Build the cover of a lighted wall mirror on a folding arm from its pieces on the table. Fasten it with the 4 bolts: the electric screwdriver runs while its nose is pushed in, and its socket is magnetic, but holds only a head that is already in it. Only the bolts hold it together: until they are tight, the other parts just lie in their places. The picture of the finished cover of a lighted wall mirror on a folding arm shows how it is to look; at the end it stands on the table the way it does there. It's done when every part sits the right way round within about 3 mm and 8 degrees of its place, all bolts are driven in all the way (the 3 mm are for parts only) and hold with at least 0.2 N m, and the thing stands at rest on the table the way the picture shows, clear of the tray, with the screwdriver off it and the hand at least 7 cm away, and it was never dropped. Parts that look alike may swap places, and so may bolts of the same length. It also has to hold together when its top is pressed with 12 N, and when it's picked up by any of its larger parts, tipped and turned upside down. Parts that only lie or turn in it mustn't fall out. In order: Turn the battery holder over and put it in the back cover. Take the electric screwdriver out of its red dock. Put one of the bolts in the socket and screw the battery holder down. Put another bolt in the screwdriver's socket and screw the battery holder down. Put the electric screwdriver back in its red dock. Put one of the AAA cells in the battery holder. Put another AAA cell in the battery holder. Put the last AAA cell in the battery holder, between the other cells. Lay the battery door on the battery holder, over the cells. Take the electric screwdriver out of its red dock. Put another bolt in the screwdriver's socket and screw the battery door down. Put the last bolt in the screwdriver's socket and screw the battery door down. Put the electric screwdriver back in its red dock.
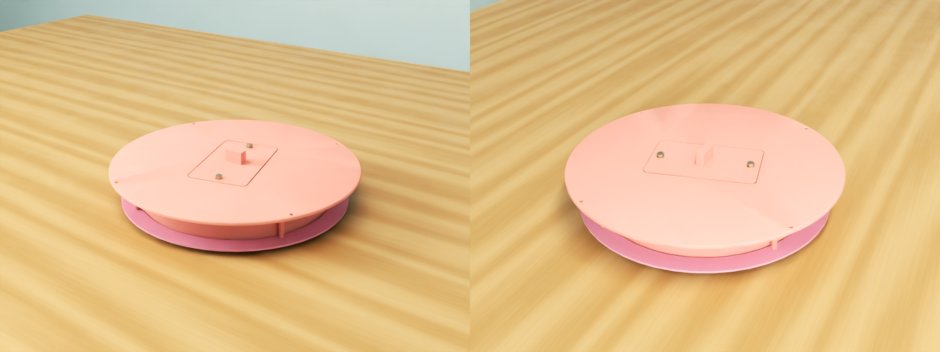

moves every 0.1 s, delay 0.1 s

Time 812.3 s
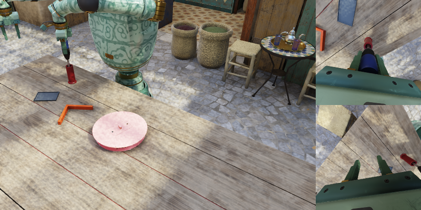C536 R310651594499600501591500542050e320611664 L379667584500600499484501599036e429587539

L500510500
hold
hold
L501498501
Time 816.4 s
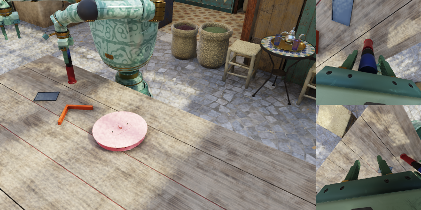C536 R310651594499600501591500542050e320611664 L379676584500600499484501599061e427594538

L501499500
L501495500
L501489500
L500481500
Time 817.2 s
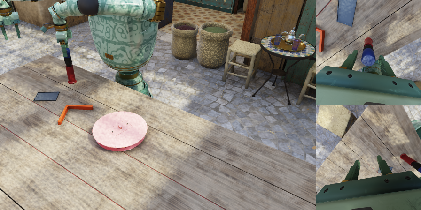C536 R310651594499600501591500542050e320611664 L379662584500600499484501599061e430584538

L500470500
L500478500
L500486500
L500494500
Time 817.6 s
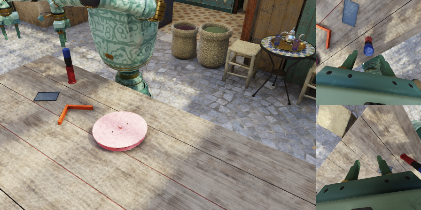C536 R310651594499600501591500542050e320611664 L379651584500600499484501599061e432579538

hold
hold
hold
hold
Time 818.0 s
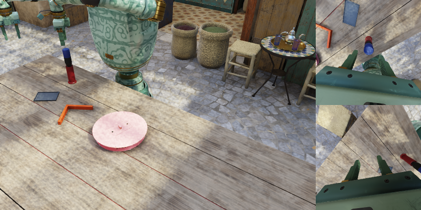C536 R310651594499600501591500542050e320611664 L379650584500600499484501599061e432578538

hold
hold
hold
hold
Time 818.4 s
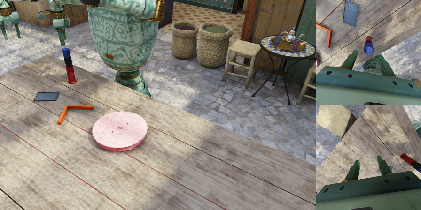C536 R310651594499600501591500542050e320611664 L379650584500600499484501599061e432578538

hold
hold
hold
hold
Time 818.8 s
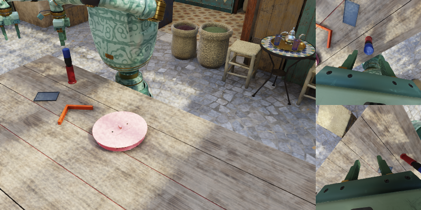C536 R310651594499600501591500542050e320611664 L379650584500600499484501599061e432578538

done
